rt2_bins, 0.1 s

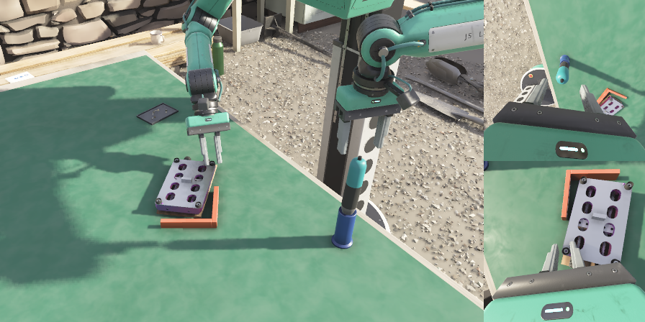R 476 40 806, 21 53 -82, 94 -35 1, 24. L 369 423 1031, -1 0 -100, 94 -35 -1, 66. Base. Camera 975 887 1527, -46 -66 -59, -82 57 0

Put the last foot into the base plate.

0 128 128 133 128 128 127 200 128 128 128 128 128 128 102 128 128 128
